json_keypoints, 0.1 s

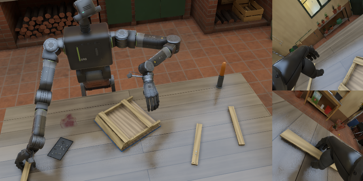R 582 -442 19, 3 -1 -100, -9 -100 1, 59, tips 15 10 125, 21 84 125, 4 84 125, -12 85 121, -27 86 109. L 490 302 273, 26 -1 -97, -97 0 -26, 48, tips 15 -16 125, 21 -78 125, 4 -78 126, -13 -79 121, -28 -81 109. Base. Camera 1558 97 1415, -73 9 -68, 17 99 -4
{"right": {"points": [577.9, -440.9, 138.5, 585.5, -402.7, 18.3, 578.2, -481.7, 18.9], "thumb": [15.2, 9.8, 124.6], "index": [20.8, 84.0, 125.5], "middle": [3.9, 84.5, 125.2], "ring": [-12.2, 85.4, 121.4], "little": [-27.3, 86.4, 109.4]}, "left": {"points": [458.8, 303.2, 388.7, 457.0, 302.7, 264.1, 522.3, 302.3, 281.4], "thumb": [14.7, -15.8, 124.8], "index": [21.1, -78.3, 125.4], "middle": [3.7, -78.5, 125.7], "ring": [-13.0, -79.1, 121.1], "little": [-27.6, -81.1, 109.2]}, "base": [0.0, 0.0, 0.000]}

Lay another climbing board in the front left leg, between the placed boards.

{"right": {"points": [577.5, -441.4, 135.7, 585.4, -403.0, 15.5, 578.0, -482.5, 16.1], "thumb": [15.3, 9.5, 124.6], "index": [20.8, 84.2, 125.5], "middle": [4.0, 84.7, 125.3], "ring": [-12.2, 85.2, 121.4]}, "left": {"points": [458.8, 303.2, 388.7, 457.0, 302.8, 264.0, 522.3, 302.4, 281.4], "thumb": [14.8, -15.6, 124.8], "index": [21.1, -78.2, 126.1], "middle": [3.7, -78.5, 125.6], "ring": [-13.0, -79.2, 121.1], "little": [-27.5, -81.3, 109.1]}}
